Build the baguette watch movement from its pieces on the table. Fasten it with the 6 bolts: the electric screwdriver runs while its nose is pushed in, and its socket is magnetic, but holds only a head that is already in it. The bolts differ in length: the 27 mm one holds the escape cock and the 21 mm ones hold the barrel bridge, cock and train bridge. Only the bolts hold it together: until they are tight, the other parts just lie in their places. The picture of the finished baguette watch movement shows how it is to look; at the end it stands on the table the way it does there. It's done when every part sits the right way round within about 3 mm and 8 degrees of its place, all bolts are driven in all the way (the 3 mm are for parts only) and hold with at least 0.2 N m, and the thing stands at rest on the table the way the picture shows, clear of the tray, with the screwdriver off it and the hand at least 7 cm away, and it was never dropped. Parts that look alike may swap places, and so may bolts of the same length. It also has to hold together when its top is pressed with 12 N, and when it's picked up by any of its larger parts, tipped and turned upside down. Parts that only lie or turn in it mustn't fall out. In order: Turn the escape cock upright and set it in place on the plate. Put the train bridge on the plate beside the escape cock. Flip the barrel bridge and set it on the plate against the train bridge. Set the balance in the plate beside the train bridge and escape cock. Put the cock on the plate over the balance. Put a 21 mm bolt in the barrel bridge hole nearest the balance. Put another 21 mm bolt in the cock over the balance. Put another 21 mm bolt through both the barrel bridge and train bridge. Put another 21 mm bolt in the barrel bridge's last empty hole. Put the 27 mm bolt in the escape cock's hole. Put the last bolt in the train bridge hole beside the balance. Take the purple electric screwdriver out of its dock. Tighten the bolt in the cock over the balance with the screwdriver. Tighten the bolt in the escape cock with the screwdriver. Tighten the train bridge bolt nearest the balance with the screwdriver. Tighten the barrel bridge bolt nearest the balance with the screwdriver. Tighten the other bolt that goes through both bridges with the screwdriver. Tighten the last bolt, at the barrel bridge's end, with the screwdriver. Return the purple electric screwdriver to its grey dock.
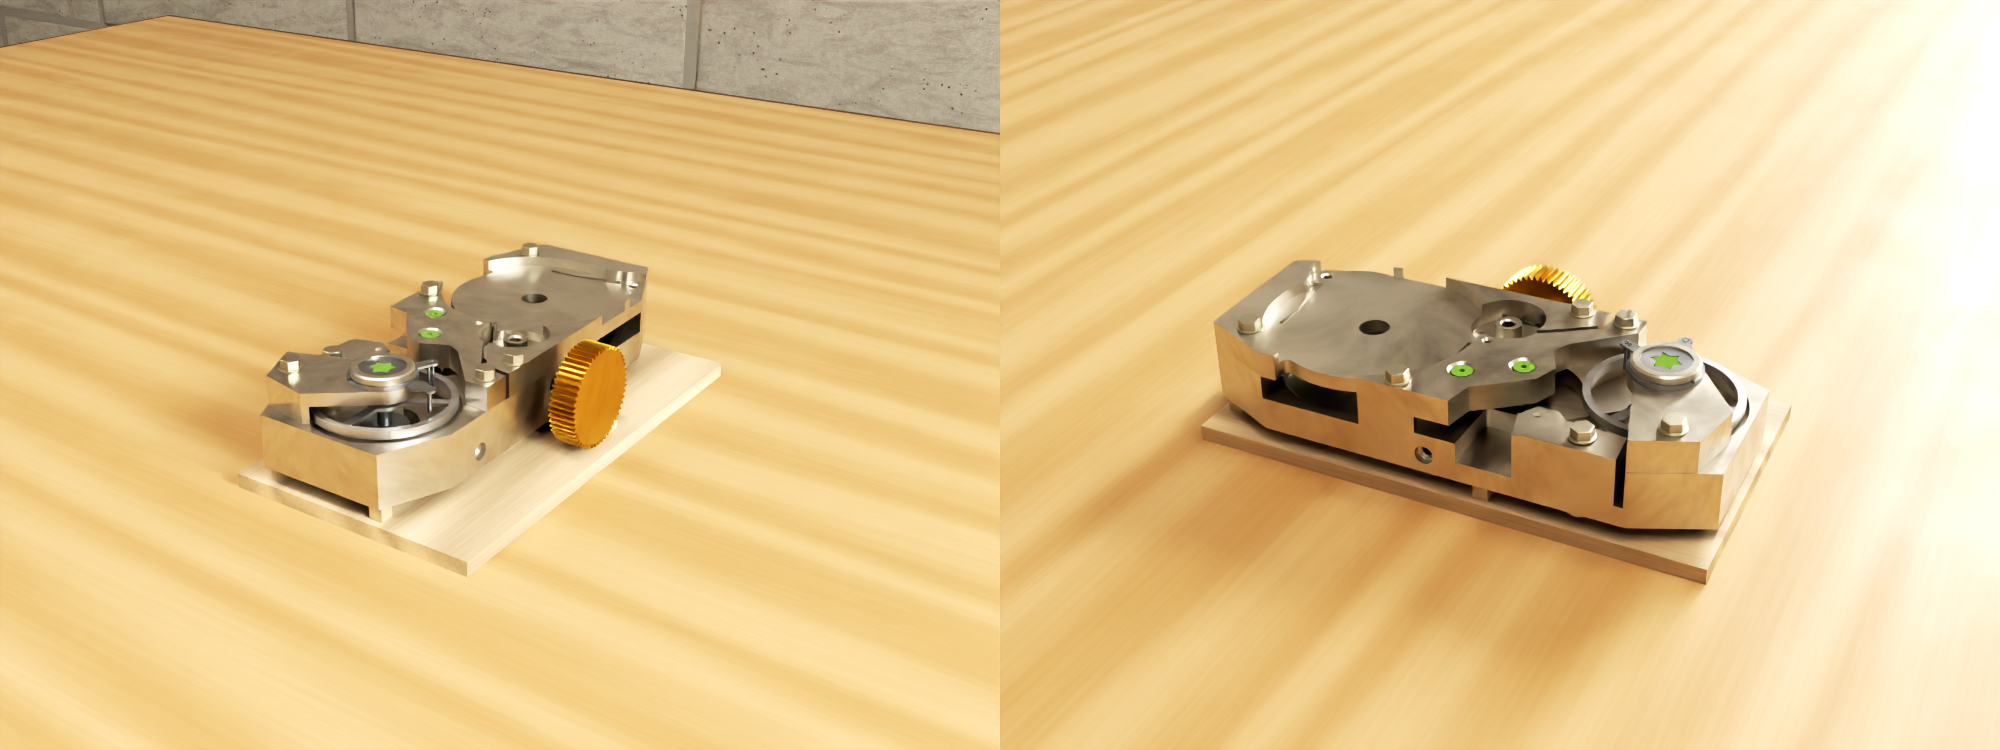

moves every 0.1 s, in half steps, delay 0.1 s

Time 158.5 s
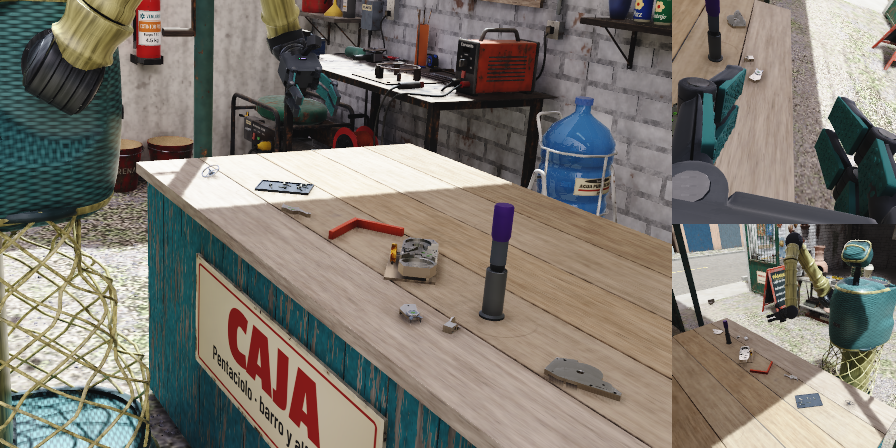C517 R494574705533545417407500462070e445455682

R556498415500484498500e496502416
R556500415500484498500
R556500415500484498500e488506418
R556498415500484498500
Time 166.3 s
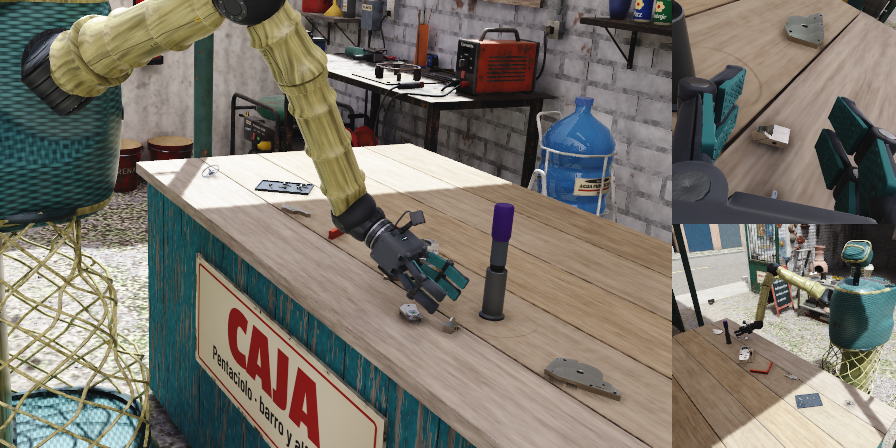C517 R554640616572545447440500420070e464513603

R502506500500502500500
R504516498500506500500
R504528498500506500500e518524508
R508534498500506500500
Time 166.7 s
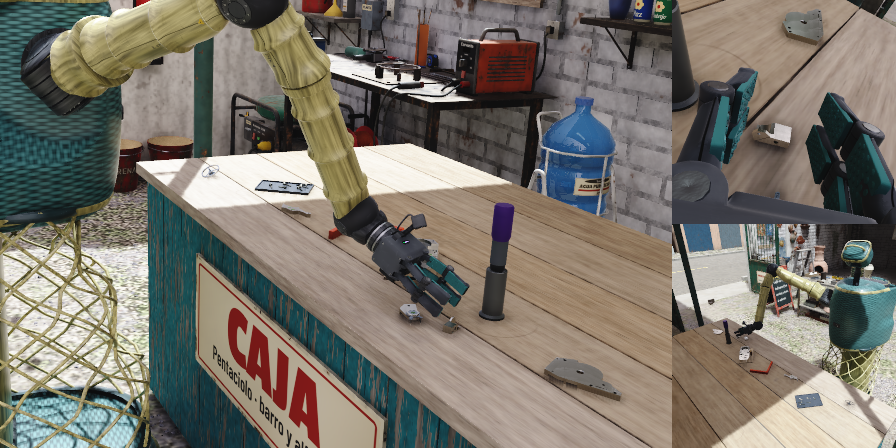C517 R555642616570545445438500421054e465514604

R506530494
R504522496
R502510498
hold
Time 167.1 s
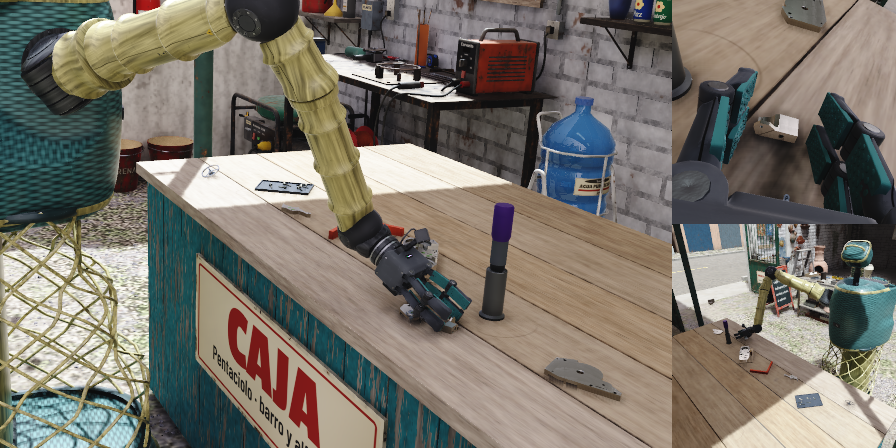C517 R556648615569545443437500423054e469519606

R500500502
Re498504494
hold
hold
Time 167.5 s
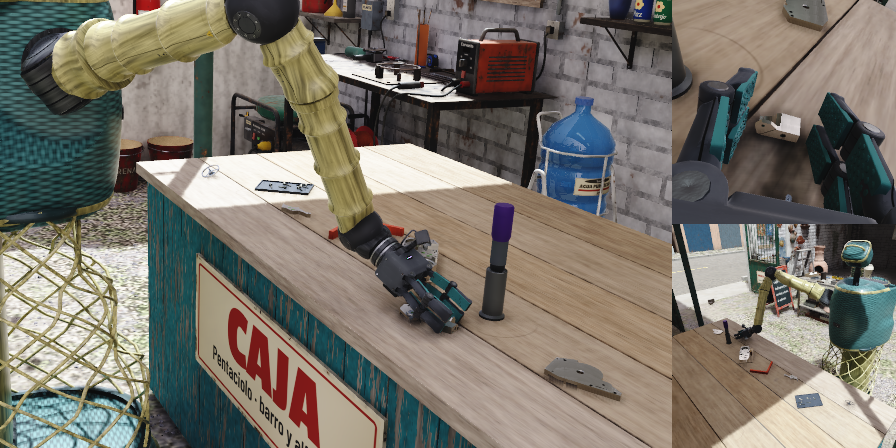C517 R556649615569545444437500423054e469520606

hold
hold
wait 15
R500498500500500500471
hold
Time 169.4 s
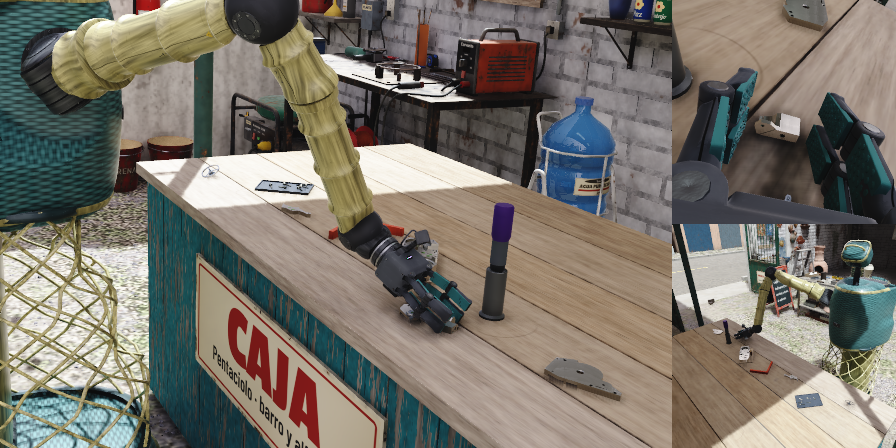C517 R556649615569545444437500423053e469520605

hold
R498500502
hold
hold
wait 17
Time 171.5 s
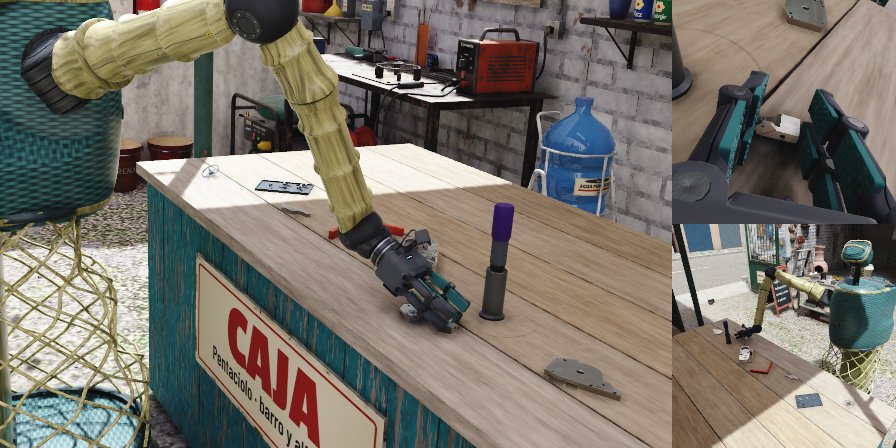C517 R556648615569545444437500423036e469520606

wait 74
R500488500
R500470502
R498446514504504504500e480460498
R497430530506508510500
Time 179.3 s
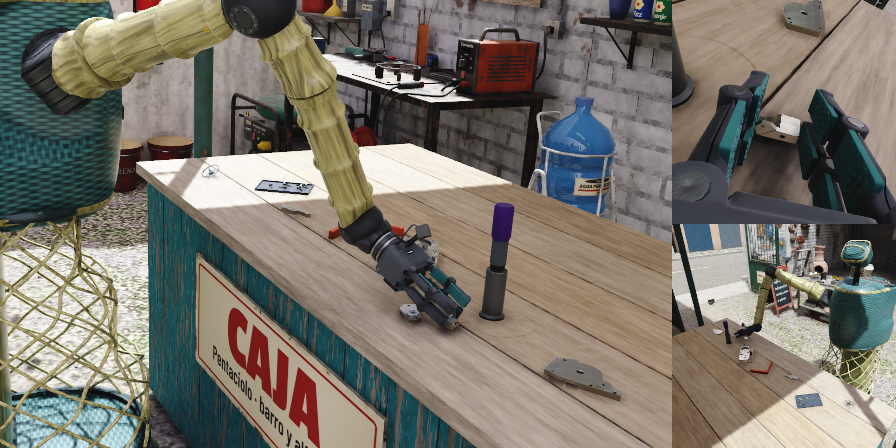C517 R556645615569546444437500423036e468518605

R497438550512514516500e488446520
R499458570518518520500
R501480578520522522500e513472540
R503494578522522524500
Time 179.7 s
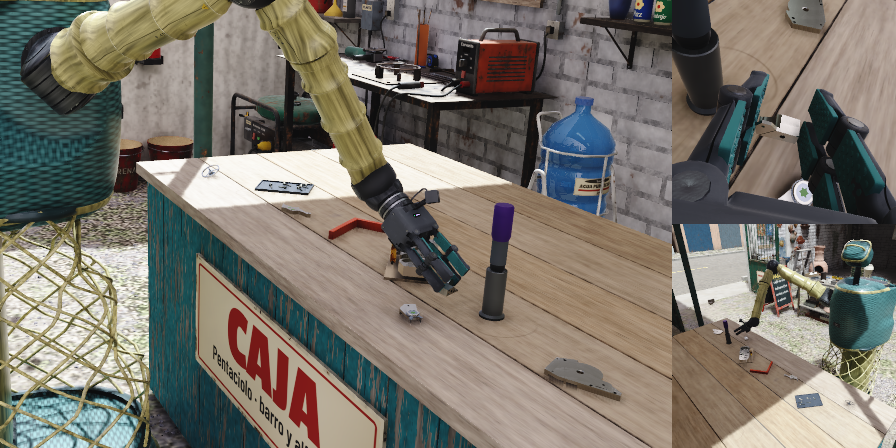C517 R556633627557559443429500430036e465507609

R509502574524520524500
R517500572526520520500e520504526
R523500570528520519500
R527502566528520517500
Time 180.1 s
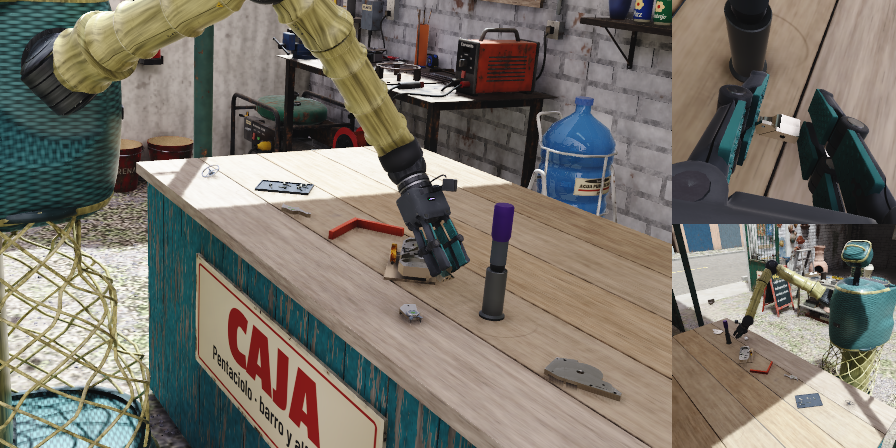C517 R558634642537576447419500442036e469505617

R533502561528520517500e522526514
R535500559528520515500
R539500557528520515500
R543500557528520513500e524540512
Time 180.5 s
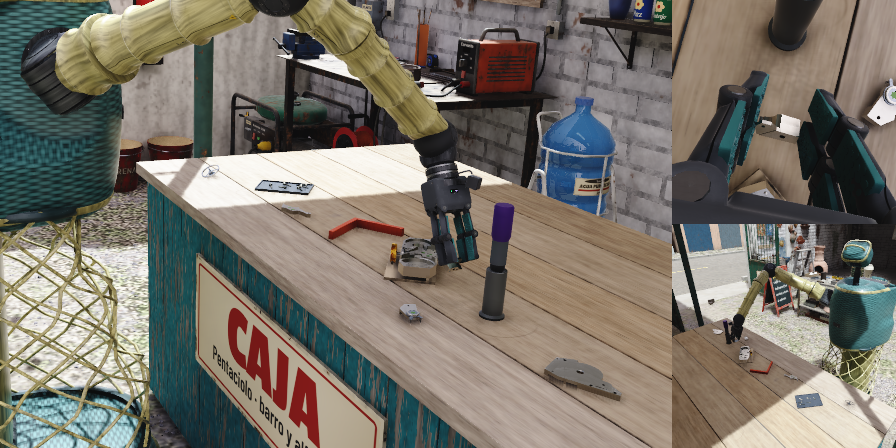C517 R565634655520590460411500455036e474510621

R545500557530520511500
R545500555530520509500
R547500555532520509500
R547502555532520507500
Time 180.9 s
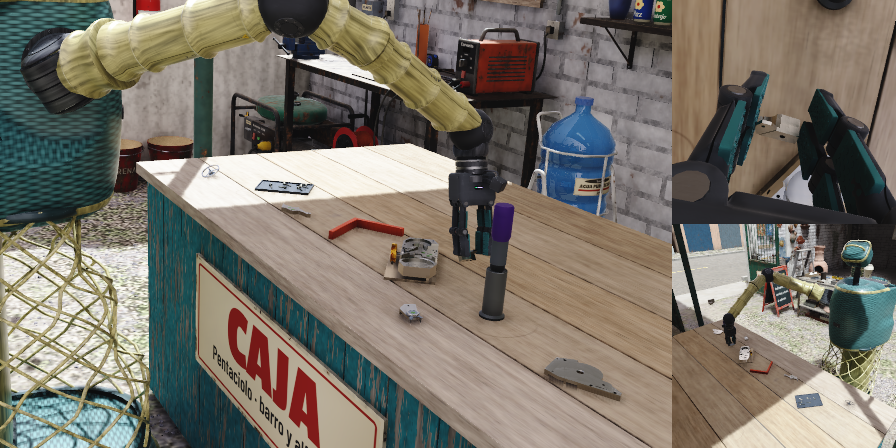C517 R575634667506598479405499469036e480519624

R547504553532520507500
R547506551532520505500e522554514
R547512553532520503500
R547520553532520503500
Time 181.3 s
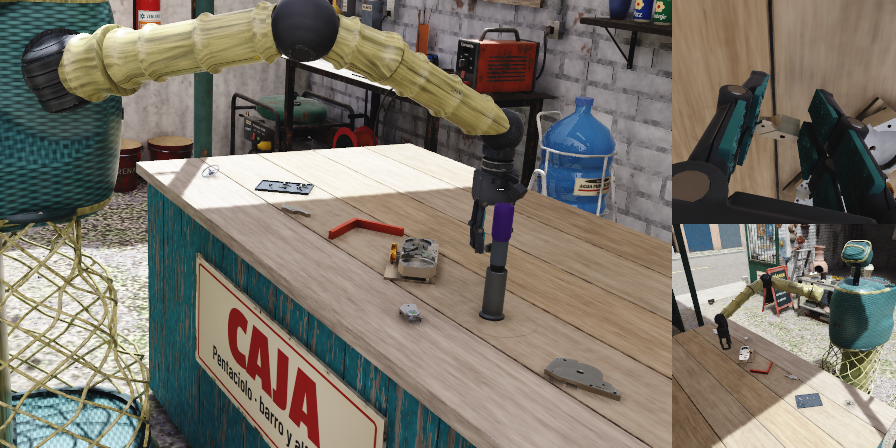C517 R585635679499600502401499483036e485529629

R543532551530520503500
R537548545526518502500
R525550530518512500500
R510540512508506498500
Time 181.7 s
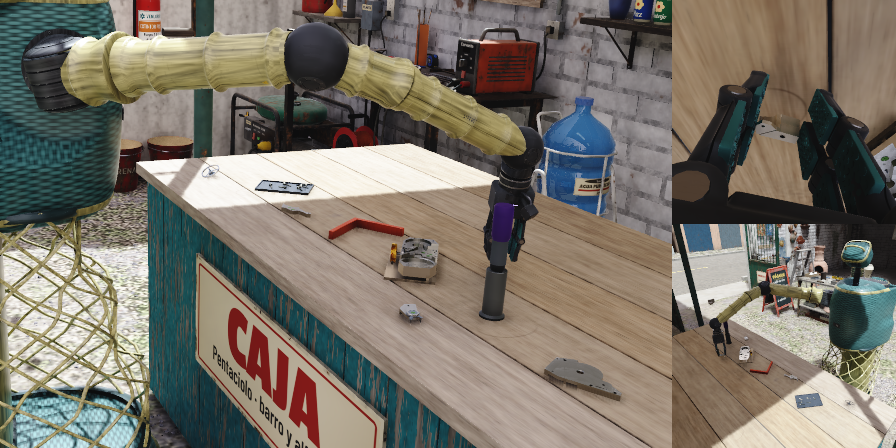C517 R594644689498597522400499496036e491542634

R502524504
hold
R498500500500500500500
hold
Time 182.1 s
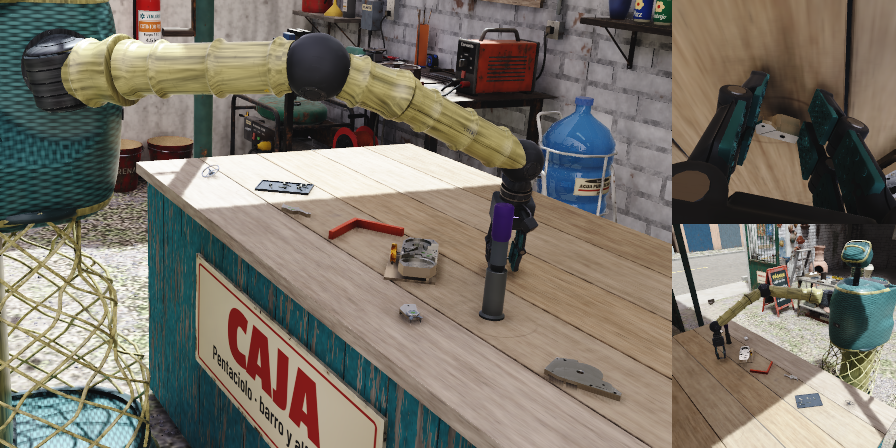C517 R595648690499597524400500498036e492546635

hold
hold
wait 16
R498500502
R498502502
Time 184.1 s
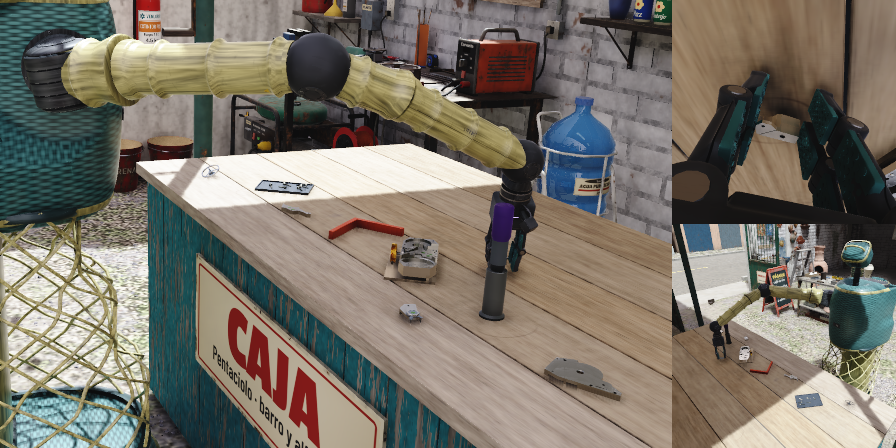C517 R595648690499597524400499498036e492546635

R500506500
R500506500
R500504502
R500502502
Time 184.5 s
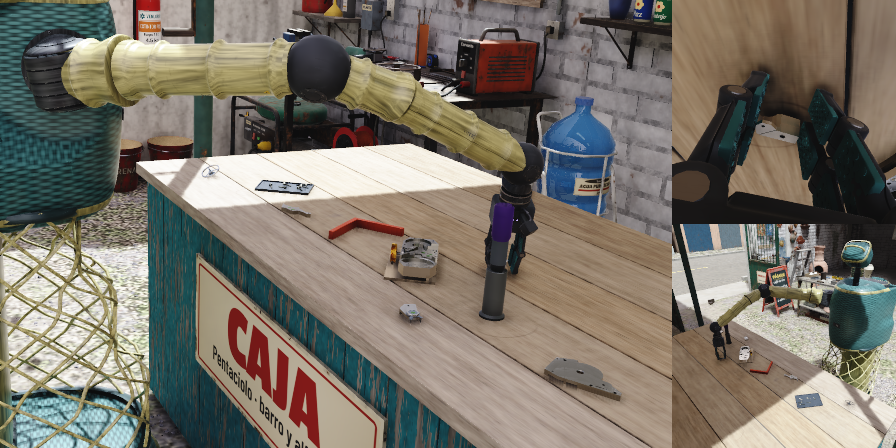C517 R595649690499597524400499498036e492547635

R498502500e500508496
R498502500
R500502500
R500498502
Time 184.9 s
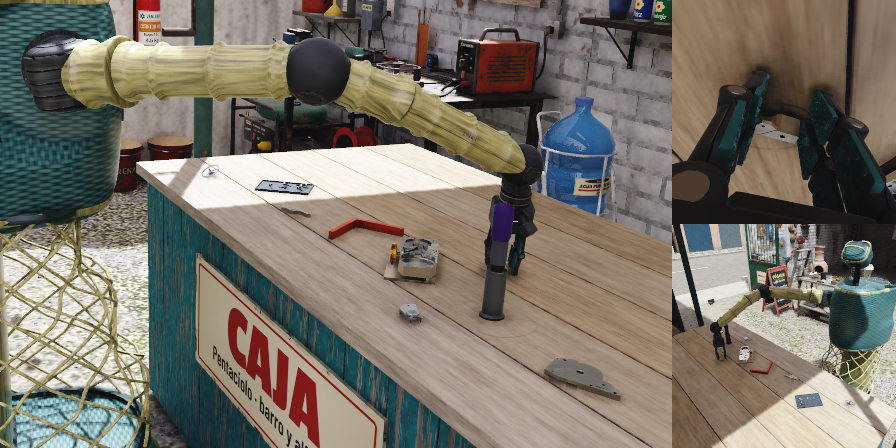C517 R595650690499597525400499498036e492548635

hold
hold
hold
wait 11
R498498500500500500518
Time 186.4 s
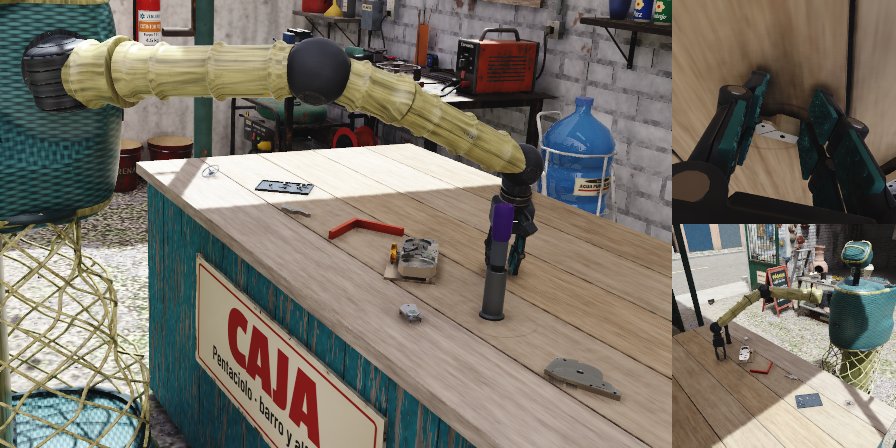C517 R595650690499597524400499498036e492548635

hold
hold
hold
hold
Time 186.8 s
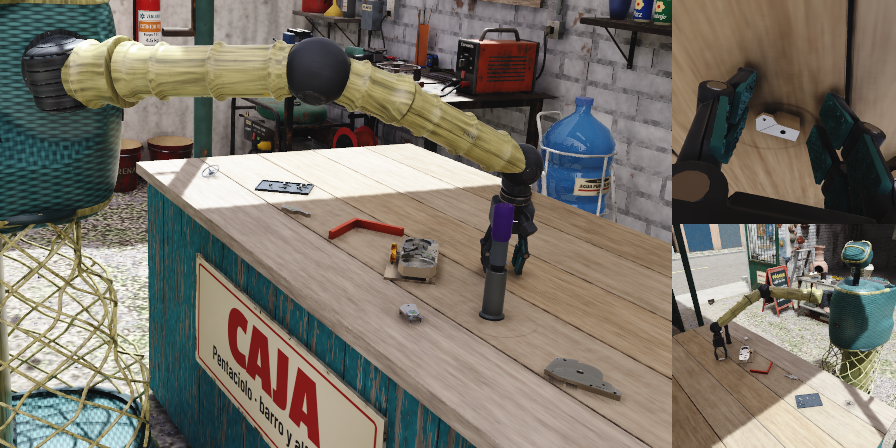C517 R595650690499597524400499498054e492548635

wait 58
R500494502
R500480500
R500464500500496500500
R498456502500486500500
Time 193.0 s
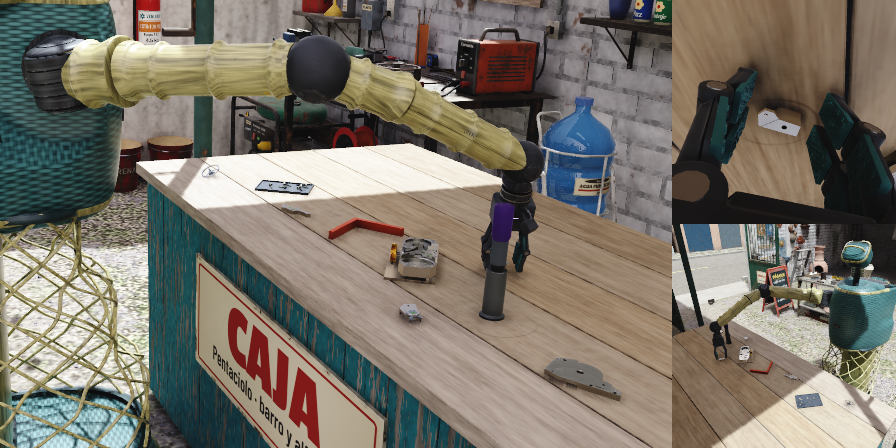C517 R595647690499597524400499497054e492547635

R498458504500478500511
R498468506500470500500
R498480506500464500500
R498490506500462500500
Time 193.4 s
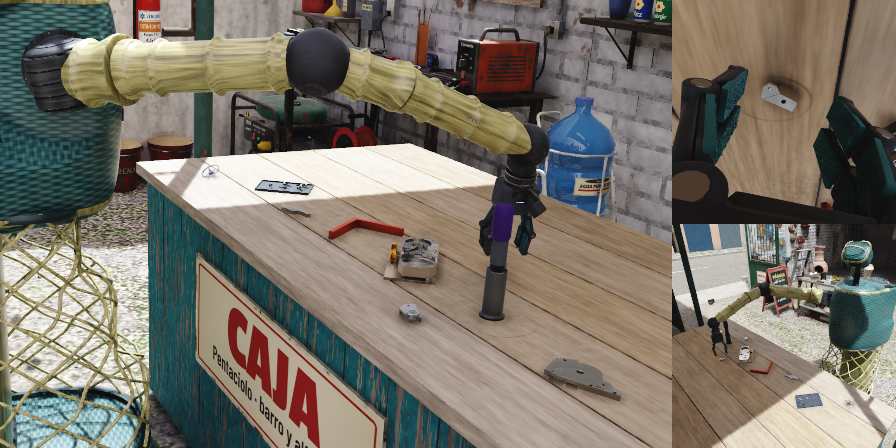C517 R595640691495597524402500479065e491544635

R498492506502462500500
R498492506502462502500
R498494506500464502500
R498496508500464500500
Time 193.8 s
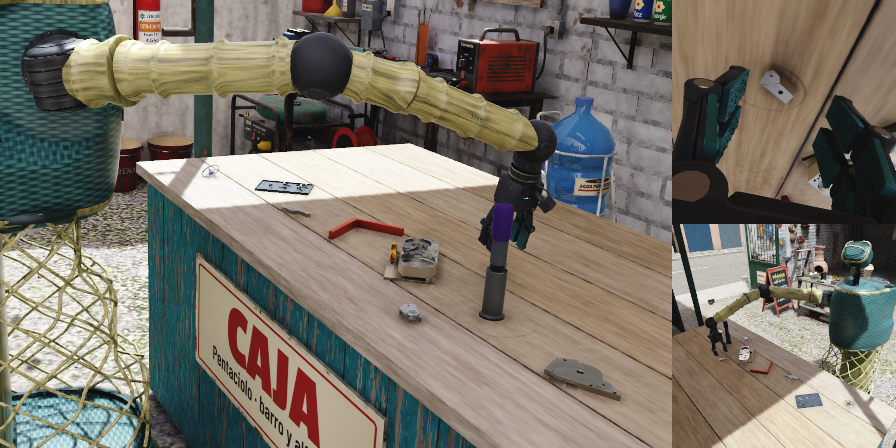C517 R594638692487597523412499452065e493546639

R498496508502462500500
R496494506502462500500
R496496506500464500500e508516520
R498496506500464502500
